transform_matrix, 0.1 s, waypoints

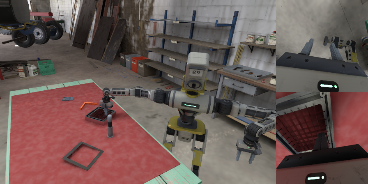R 14 -694 58, 8 -1 -100, 10 100 0, 0. L 300 340 132, 0 0 -100, 0 -100 0, 56. Base. Camera 1256 -15 894, -87 -27 -40, -31 95 3
right matrix: -0.992 0.096 0.076 0.014 0.096 0.995 -0.007 -0.694 -0.076 0.000 -0.997 0.058; gripper: 0.000
left matrix: 1.000 0.000 0.002 0.300 0.000 -1.000 0.004 0.340 0.002 -0.004 -1.000 0.132; gripper: 0.056
base: 0.000 0.000 0.000

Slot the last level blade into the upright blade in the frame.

right matrix: -0.992 0.097 0.076 0.013 0.097 0.995 -0.007 -0.694 -0.076 0.000 -0.997 0.053
